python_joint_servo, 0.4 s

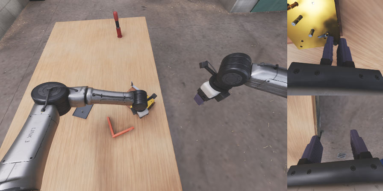R joints 103 55 -103 119 96 -84 -145, 451 -251 276, 0 0 -100, 46 -89 0, 60. L joints 76 20 -105 100 73 -73 -155, 449 29 59, 0 0 -100, -86 -51 0, 12. Torso joints 332. Base. Head 2 62. Camera 224 2 702, 47 2 -88, 3 -100 0
right.servo_j([1.801, 0.964, -1.800, 2.076, 1.669, -1.474, -2.526])
right.gripper.move(0.060)
left.servo_j([1.331, 0.347, -1.839, 1.749, 1.275, -1.278, -2.704])
left.gripper.move(0.012)
torso.move(0.332)
base.move(0.000, 0.000, 0.000)
head.move(0.035, 1.083)

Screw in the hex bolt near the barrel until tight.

left.servo_j([1.292, 0.360, -1.790, 1.756, 1.247, -1.318, -2.287])
left.gripper.move(0.015)
head.move(0.032, 1.082)
